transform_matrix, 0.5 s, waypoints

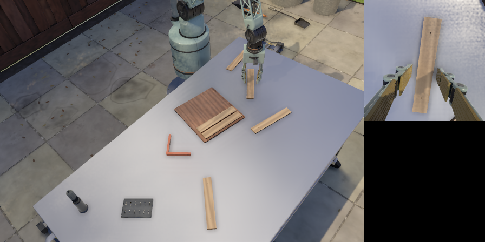R 188 -563 35, 0 0 -100, -86 51 0, 64. Base. Camera -580 -1758 1404, 15 61 -78, 93 -36 -10
matrix: -0.505 -0.863 0.003 0.188 -0.863 0.505 0.005 -0.563 -0.005 0.000 -1.000 0.035; gripper: 0.064
base: 0.000 0.000 0.000

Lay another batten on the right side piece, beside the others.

matrix: -0.505 -0.863 0.002 0.188 -0.863 0.505 -0.004 -0.563 0.002 -0.003 -1.000 0.028; gripper: 0.025
